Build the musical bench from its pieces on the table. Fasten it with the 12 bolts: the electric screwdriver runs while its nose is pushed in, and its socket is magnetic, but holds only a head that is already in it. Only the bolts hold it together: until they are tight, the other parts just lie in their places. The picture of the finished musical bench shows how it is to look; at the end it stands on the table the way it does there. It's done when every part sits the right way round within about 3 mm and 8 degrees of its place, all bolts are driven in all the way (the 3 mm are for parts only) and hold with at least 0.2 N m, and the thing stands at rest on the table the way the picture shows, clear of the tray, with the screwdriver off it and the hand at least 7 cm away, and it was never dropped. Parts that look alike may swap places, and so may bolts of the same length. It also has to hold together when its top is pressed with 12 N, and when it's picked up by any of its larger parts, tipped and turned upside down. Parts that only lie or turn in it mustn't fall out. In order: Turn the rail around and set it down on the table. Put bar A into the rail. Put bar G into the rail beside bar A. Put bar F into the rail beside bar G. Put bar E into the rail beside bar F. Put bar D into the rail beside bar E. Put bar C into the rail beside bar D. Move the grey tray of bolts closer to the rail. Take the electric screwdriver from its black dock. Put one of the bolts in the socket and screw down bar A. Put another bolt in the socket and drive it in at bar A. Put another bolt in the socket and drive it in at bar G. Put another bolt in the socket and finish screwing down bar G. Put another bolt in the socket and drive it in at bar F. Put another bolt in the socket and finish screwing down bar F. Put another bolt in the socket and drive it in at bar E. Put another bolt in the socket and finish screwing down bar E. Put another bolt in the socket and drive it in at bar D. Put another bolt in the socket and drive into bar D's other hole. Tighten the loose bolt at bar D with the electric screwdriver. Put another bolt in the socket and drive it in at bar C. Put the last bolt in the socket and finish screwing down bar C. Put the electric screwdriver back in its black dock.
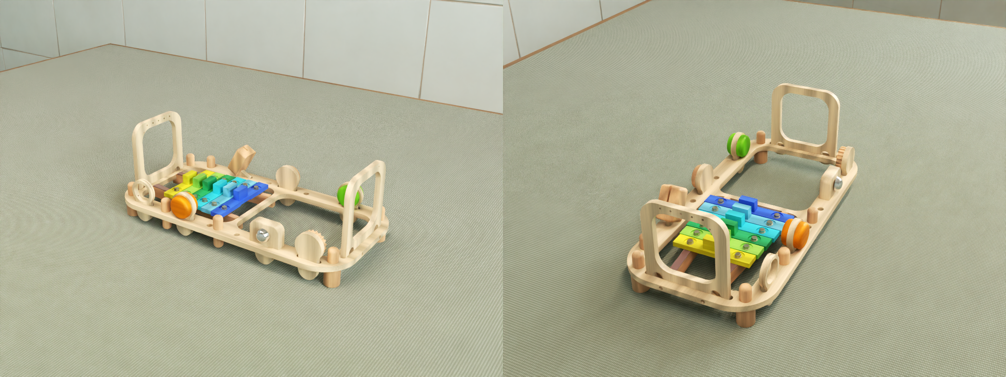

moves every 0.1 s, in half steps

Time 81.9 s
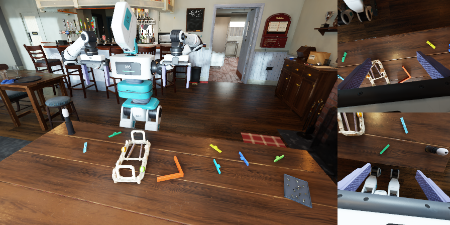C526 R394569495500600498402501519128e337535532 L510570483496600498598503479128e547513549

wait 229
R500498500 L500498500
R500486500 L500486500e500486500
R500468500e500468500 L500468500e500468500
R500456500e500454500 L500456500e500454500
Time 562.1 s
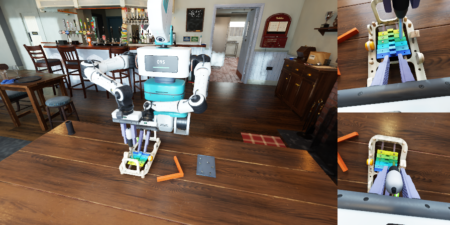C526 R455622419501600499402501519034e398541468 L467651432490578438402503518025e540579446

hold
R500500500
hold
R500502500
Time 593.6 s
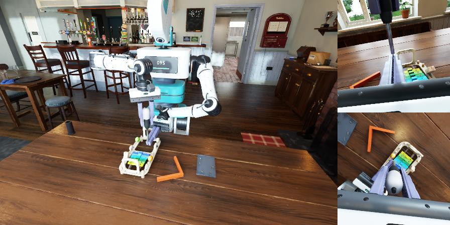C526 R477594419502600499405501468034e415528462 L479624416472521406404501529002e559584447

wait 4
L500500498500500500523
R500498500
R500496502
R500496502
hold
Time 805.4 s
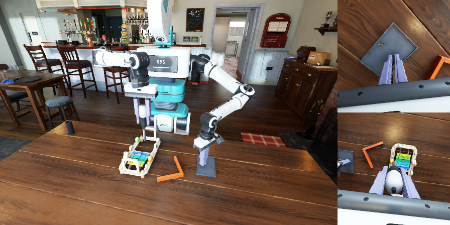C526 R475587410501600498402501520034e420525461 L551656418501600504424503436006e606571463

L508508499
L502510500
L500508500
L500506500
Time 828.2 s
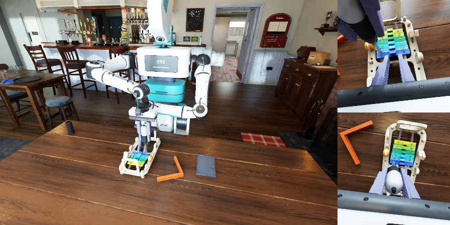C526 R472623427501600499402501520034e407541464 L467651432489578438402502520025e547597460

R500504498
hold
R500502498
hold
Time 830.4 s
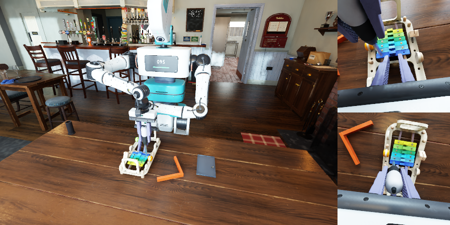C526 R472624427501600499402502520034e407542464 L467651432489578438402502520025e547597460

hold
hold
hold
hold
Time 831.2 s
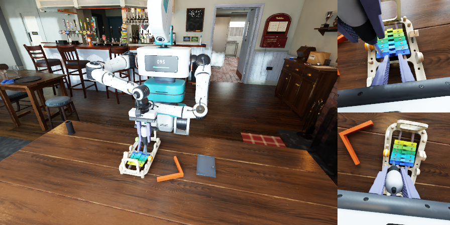C526 R472624427501600499402502520034e407542464 L467651432489578438402502520025e547597460

hold
hold
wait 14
R500506500
hold
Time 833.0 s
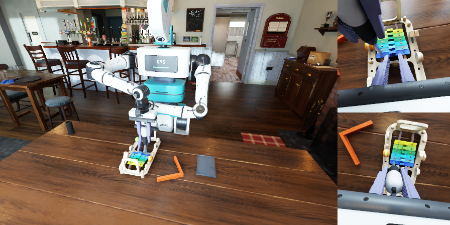C526 R472624427501600499402501520034e407542464 L467651432489578438402502520025e547597460

hold
hold
R500508500
hold
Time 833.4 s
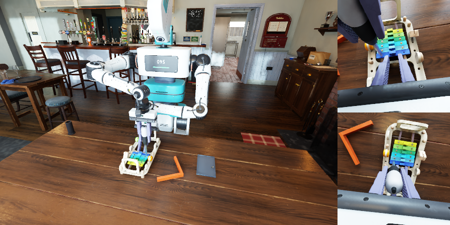C526 R472624427501600499402501520034e407542463 L467651432489578438402502520025e547597460

hold
hold
R498508500
hold
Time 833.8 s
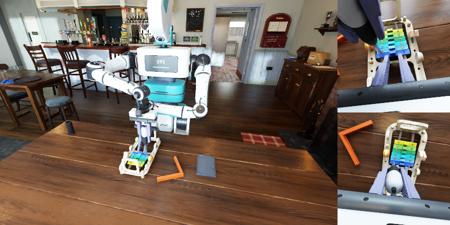C526 R472625427501600499402501520034e407542463 L467651432489578438402502520025e547597460

hold
hold
R500508500
hold
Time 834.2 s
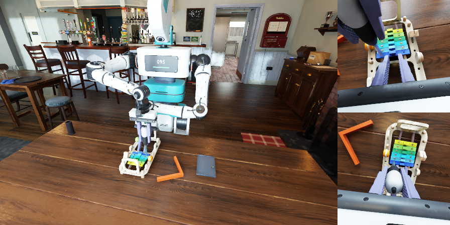C526 R472625427501600499402501519034e407542463 L467651432489578438402502520025e547597460

R498508498500502500500
hold
R500508500
hold
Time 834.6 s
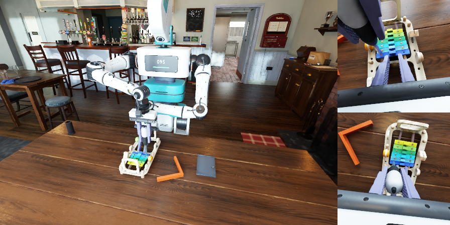C526 R472625427501600499402501520034e407543463 L467651432489578438402502520025e547597460

hold
R498508500
hold
hold
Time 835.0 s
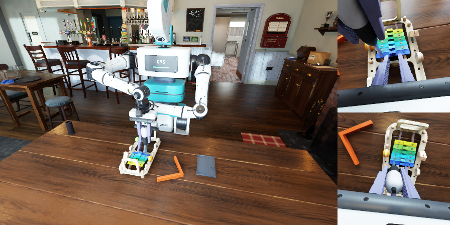C526 R472625427501600499402501520034e407543464 L467651432489578438402502520025e547597460

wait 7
R498506500
R498500498
R498496498
R498496500
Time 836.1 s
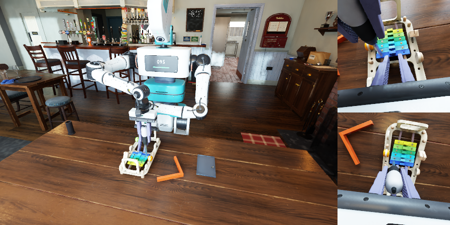C526 R472624427501600499402501520034e407542464 L467651432489578438402502520025e547597460

R498492498
R498486498
R499478494
R500476490
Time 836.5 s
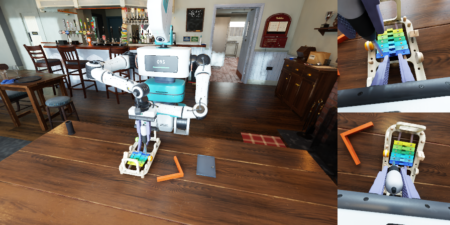C526 R472621426501600499402501520034e407541464 L467651432489578438402502520025e547597460

R501482492
hold
hold
hold
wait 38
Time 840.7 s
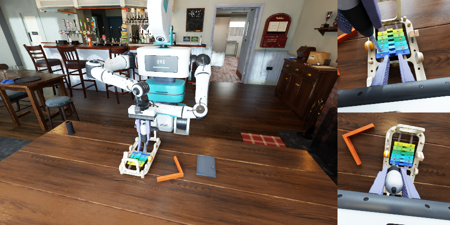C526 R472620426501600499402501520034e407540463 L467651432489578438402502520025e547597460

R500486498 L502496500
R500468498 L502484502
R500452500e498470502 L502470502
R500444500 L506466503
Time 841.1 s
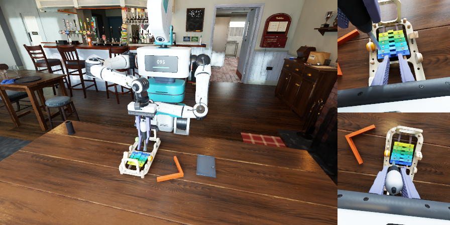C526 R472614426501600499402501520034e407537464 L467647433489578438402502520025e547597460

R501440494 L521458496
R503440484 L537446488500498500503
R504442474 L558452484
R505446468 L579468479500500500497
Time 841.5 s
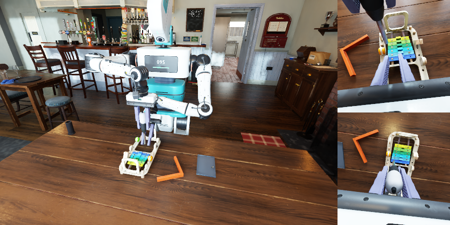C526 R472601422501600499402501520034e409531463 L475637431490578438402502519028e554594456

R507452463 L590484475
R507456459 L594496472500500498493
R507458461 L596500472
R508462465e531478495 L596500472
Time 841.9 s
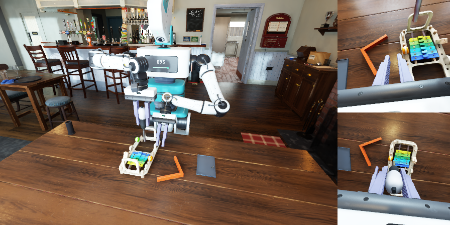C526 R474591414501600499402501520034e415527462 L496635424490578439402502520021e577588455

R506474475 L594500472
R502486486 L594500472500498500496
R499494494 L594498474
R500496498 L592498473502498502500
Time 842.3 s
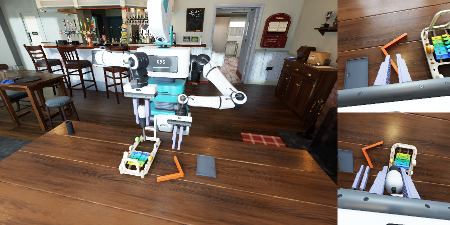C526 R475587410501600499402501520034e419525461 L517634418490578438402502519017e599578462

L581500478506486511500
L564502481510466524500
L549502486516450535500
L536502490519438542503
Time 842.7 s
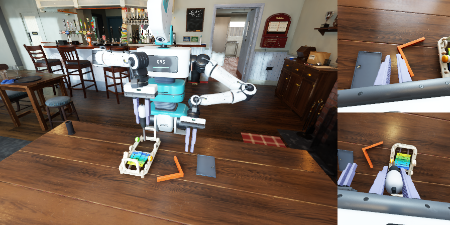C526 R475587410501600499402501520034e419525461 L532635414490581443401484495017e612570470

L530504493521430544500
L525504496520428546500
L523502498521428544500
L523500498521426542503
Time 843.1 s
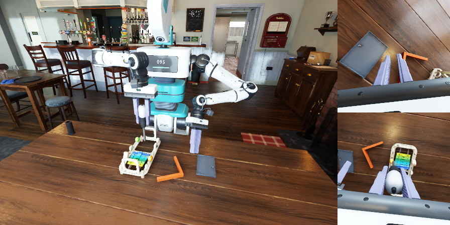C526 R475587410501600499402501520034e419525461 L537636415489587451430459442020e614570473

L521500498521424542496
L519502497519422540495
L519502497520422536500
L519502497518422536505
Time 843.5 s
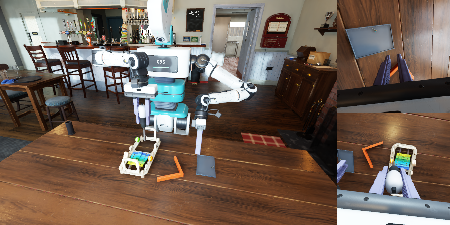C526 R475587410501600499402501520034e419525461 L539636415489591459490458410015e614571474

L519502497518420534500
L519502497519420532500
L519502497517420529500e494508499
L519502495518418527500
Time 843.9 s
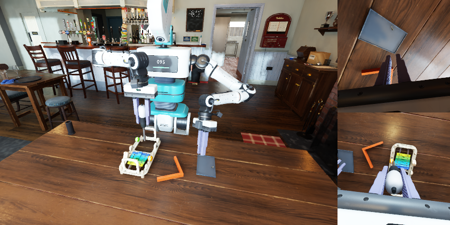C526 R475587410501600499402501520034e419525461 L542636413489593465554476419015e614574475

L519504495518416527503
L516506499516416525500
L516506499516416523496
L516508501517416521500
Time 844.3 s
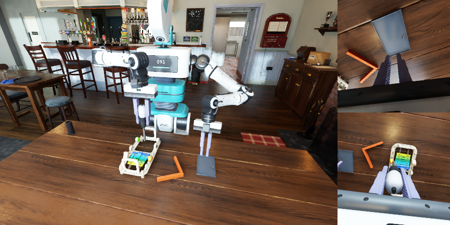C526 R475587410501600499402501520034e419525461 L545637411491595472595500468018e611578475

L516508499515416517500
L516510499516414515500
L514514500514414515500
L512514500514416513500
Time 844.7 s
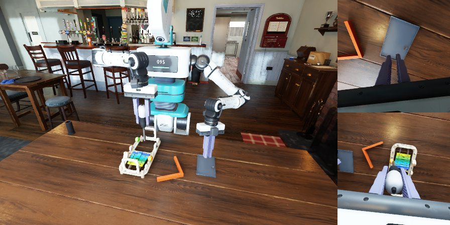C526 R475587410501600499402501520034e419525461 L550639409495598479593512534014e607583475

L512512500512420510500
L510514500511422508500
L510516502511426506503e480518497
L510516500510432504500
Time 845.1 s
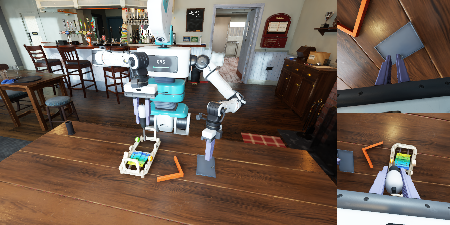C526 R475587410501600499402501520034e419525461 L553642409498599485561513578014e602588475

L508516499508438501500
L506516501508444501500
L508514501508448501496
L506516501508450501500
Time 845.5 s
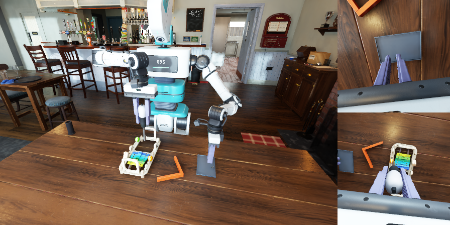C526 R475587410501600499402501520034e419525461 L557646409502600494514506599017e597592475

L506522499504460499500
L513530498502474498506
L511524498502486500500
L504510499
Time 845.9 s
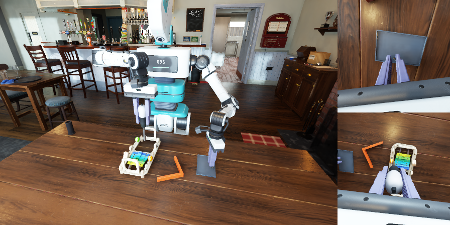C526 R475587410501600499402501520034e419525461 L559652409503600497492503600013e595595475

hold
L500500500
hold
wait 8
L500502500
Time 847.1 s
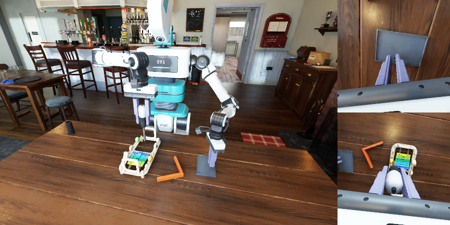C526 R475587410501600499402501520034e419525461 L559652409503600497492503600013e595595476

L500514502500496500500
L499526504500494500500
L500526502
L500518502500498500500
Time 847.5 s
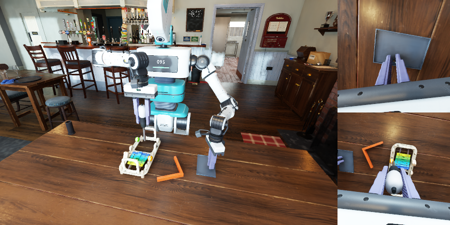C526 R475587410501600499402501520034e419525461 L559657409503600497489503599013e594596477

L500512502
L500508500
L500506500
hold
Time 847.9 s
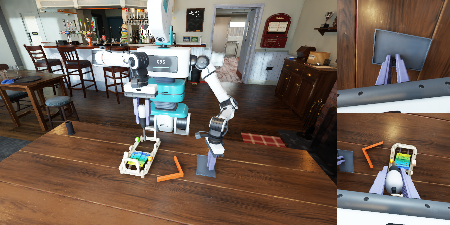C526 R475587410501600499402501520034e419525461 L559658409503600497488503599013e594597477

L500502500
hold
hold
hold
L500502500500500500497
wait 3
L500502500500500500497
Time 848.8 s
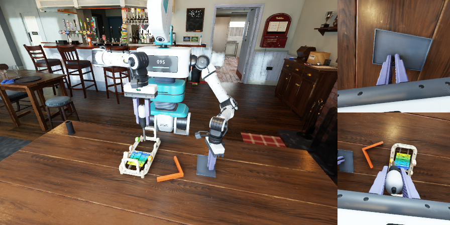C526 R475587410501600499402501520034e419525461 L559658409503600497488503599009e594597477

hold
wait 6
L500498500
L498486502
L492480501
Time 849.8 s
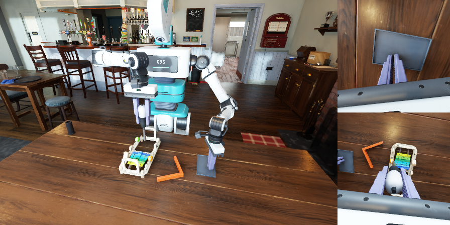C526 R475587410501600499402501520034e419525461 L559657409503600497488503599006e594596477

L479486502500504500500
L473498505500506500500
L483508503500504500500
L494512501500502500500
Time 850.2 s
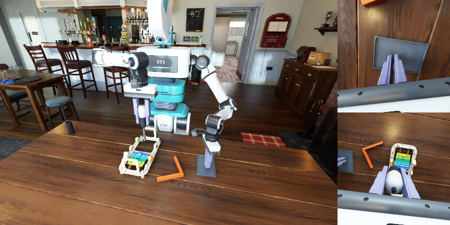C526 R475587410501600499402501520034e419525461 L555656410503600497491503600006e592597476

R500498500 L498510500
L500508500
L500506500
hold
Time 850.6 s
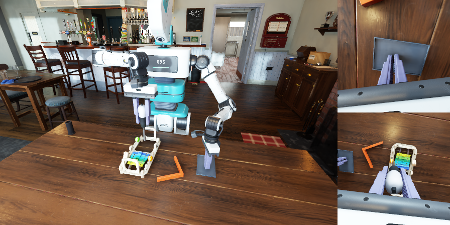C526 R475587410501600499402501520034e419525461 L555658410503600497491503600006e592598476

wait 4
L500500500500500500507
hold
hold
L500500500
hold
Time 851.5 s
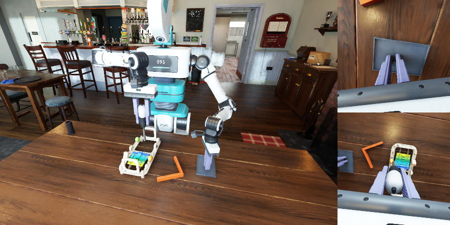C526 R475587410501600499402501520034e419525461 L555658410503600497491503600013e591598476

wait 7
L500496500
L502488500e509492497
L506484503500492500503
L509488506500472500500
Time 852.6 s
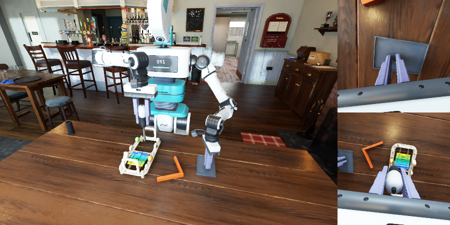C526 R475587410501600499402501520034e419525461 L555656410503600497489503599013e593597476

L513494506500456500496
L515498507500450500500
L517500507500450500500
L515500509500458500500
